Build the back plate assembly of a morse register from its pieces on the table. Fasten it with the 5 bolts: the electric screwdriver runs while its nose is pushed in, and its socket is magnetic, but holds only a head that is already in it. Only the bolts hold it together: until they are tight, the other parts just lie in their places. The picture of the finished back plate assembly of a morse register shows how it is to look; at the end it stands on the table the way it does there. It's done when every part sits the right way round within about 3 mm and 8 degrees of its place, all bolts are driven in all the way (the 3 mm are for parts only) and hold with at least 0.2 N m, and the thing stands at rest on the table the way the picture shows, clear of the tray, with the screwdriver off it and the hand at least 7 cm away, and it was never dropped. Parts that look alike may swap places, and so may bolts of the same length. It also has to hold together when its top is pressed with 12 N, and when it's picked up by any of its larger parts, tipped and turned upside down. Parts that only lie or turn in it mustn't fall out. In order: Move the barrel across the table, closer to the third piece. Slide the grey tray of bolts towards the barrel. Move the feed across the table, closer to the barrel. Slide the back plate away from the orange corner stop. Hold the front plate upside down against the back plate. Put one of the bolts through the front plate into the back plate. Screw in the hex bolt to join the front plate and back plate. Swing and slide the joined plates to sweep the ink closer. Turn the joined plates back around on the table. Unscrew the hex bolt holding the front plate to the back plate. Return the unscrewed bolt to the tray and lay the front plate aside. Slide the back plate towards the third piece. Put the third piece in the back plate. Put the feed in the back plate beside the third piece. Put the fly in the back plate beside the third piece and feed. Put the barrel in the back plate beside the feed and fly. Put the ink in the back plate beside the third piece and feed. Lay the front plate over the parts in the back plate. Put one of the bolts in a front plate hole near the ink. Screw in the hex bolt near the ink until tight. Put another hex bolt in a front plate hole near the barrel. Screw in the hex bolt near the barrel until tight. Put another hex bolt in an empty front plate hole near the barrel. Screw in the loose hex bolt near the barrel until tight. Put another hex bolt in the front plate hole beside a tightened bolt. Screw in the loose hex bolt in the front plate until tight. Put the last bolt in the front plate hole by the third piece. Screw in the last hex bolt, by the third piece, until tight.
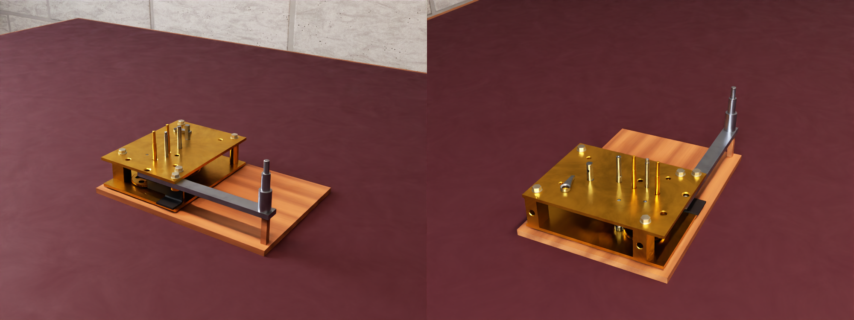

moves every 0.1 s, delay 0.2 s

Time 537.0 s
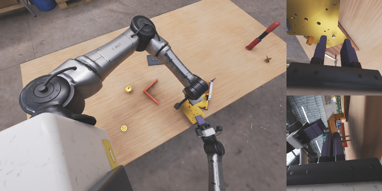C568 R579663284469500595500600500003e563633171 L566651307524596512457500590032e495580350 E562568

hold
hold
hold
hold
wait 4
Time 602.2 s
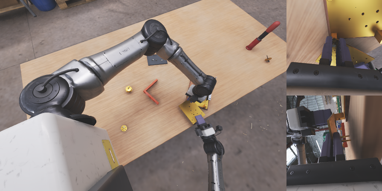C568 R578663285469500595500600500003e563633171 L571661310500600500588500453012e505578343 E562568

L500500501500441500500
L501500500500441500500
L500501500500441500500e499503500
L500500500500441500500
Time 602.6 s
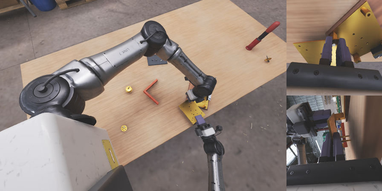C568 R578663285469500595500600500003e563633171 L570661310500600501593500537012e505580343 E562568

L501500500500441500500e499501501
L500500500500441500500
L500499500500441500500
L500499501500441500500e498502500
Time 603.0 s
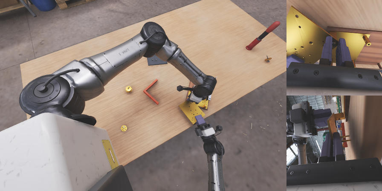C568 R578662285469500595500600500003e563632171 L571661309499600501531500595012e504580343 E562568

L500500501500442500500
L500500500500442500500
L500501500500441500500e499503501
L500500500500441500500
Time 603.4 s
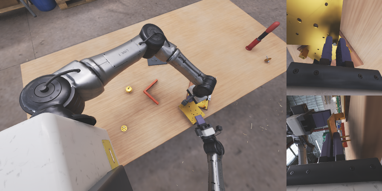C568 R578663285469500595500600500003e563633171 L571661309499600500448500585012e504583343 E562568

L500499500500441500500
L500499500500441500500e498503500
L499501500500441500500
L500500501500441500497
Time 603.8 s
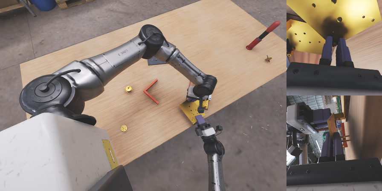C568 R578662285469500595500600500003e563633171 L572660310499600500401499514012e503584344 E562568

L500500501500456500505e499503501
L500500500500480500500
L500500500500495500505
hold
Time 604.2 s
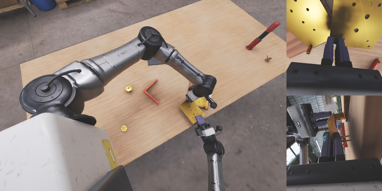C568 R578662285469500595500600500003e563633171 L571660310500600499416499446007e502586344 E562568

L501500500500500500505
L501500500501501500500
L501500501501516499500
L500500501500539499500
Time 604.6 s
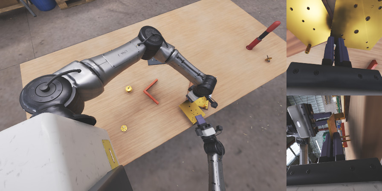C568 R578662285469500595500600500003e563633171 L571660310499600499417499445006e502585344 E562568

L500500501500554500500e501495500
L501500501500558500500
L501500501500559500500
L501500501500559500500e503495499
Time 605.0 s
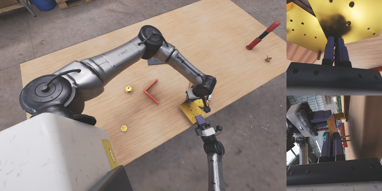C568 R578663285469500595500600500003e563633171 L571661310500600500400500501006e502585344 E562568

L501500501500559500500
L501500501501559500500
L501500501501559499500e503495499
L501500501500559500500
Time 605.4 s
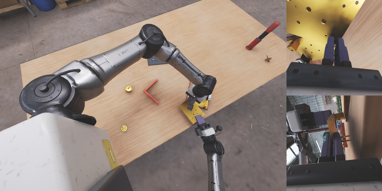C568 R578663285469500595500600500003e563633171 L571661309499600499436500577006e503583343 E562568

L501500501500559500500
L501500500500559500500e502496500
L500500500500559499500
L500500500500559500500
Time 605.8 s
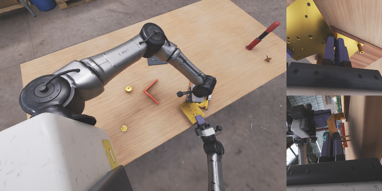C568 R578663285469500595500600500003e562633171 L571661309499600500518500598006e504582343 E562568

L500500500500559500500e502495498
L500500500500559500500
L500500500500559500500
L501500500500559500500e502497500
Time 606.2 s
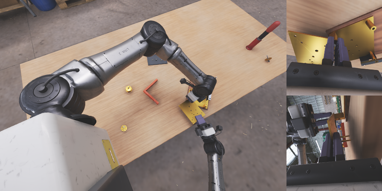C568 R578663285469500595500600500003e563633171 L570661310500600500587500550006e504581343 E562568

L501500500500559500500
L501499500500559499500
L500500500500559499500e501496500
L500500500500559500500
